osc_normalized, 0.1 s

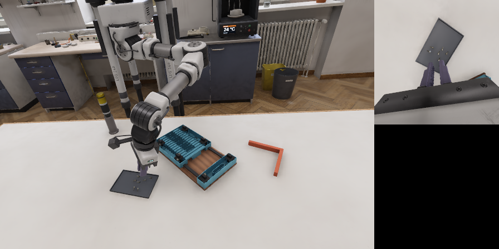R 751 126 76, -2 -27 -96, -84 -52 16, 14. Base. Camera 1190 343 573, -81 -9 -58, -6 99 -8

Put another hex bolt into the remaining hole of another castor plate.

[-0.011, 0.027, -0.026, -0.107, -0.067, -0.159, 0.75, 0.000, 0.000, 0.000]
